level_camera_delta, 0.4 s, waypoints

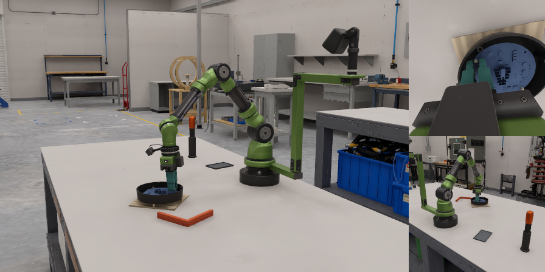R -120 467 1568, 6 100 -1, -26 0 -97, 11. Camera 513, 0 17 98, 100 0 0

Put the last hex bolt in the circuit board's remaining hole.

R500485501500501500500
